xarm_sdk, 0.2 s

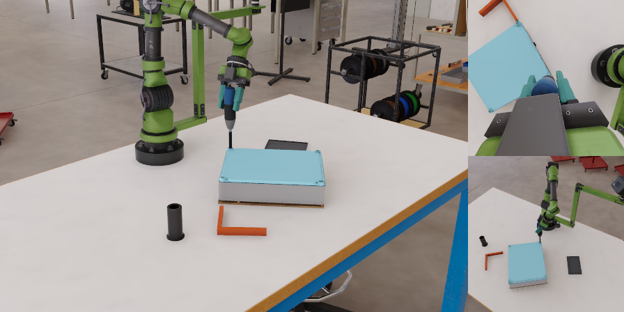R 260 83 228, 16 -43 -89, -94 -34 0, 41. Camera 1523 -1155 803, -65 65 -39, 71 71 0
arm.set_servo_cartesian([260.3, 83.4, 227.5, -179.9, -27.3, -70.1])
arm.set_gripper_position(374)

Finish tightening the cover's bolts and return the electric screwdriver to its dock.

arm.set_servo_cartesian([259.6, 82.9, 226.5, -180.4, -27.3, -70.0])
arm.set_gripper_position(12)
